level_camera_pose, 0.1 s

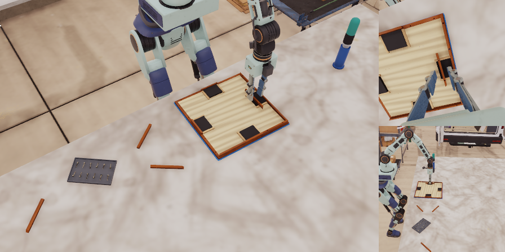R 236 1045 1006, 0 100 0, 86 0 51, 34. Base. Camera 1099, -1 78 63, 100 1 0
R559761501500600500586500551034 B500500500

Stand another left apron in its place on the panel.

R559762501
